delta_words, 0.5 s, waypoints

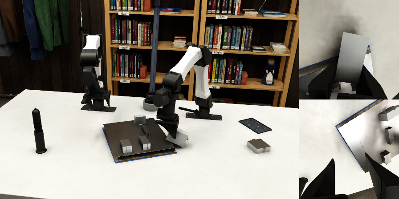R -221 641 1395, 23 97 -8, 97 -22 2, 75. L 131 736 1296, -8 98 -16, -19 -17 -97, 44. Camera 791, 1 40 92, 100 -2 0

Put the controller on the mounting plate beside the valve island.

R right 0 L left 30 up 33 away 16 tipnear 4 cw 8 tipleft 4 close 10
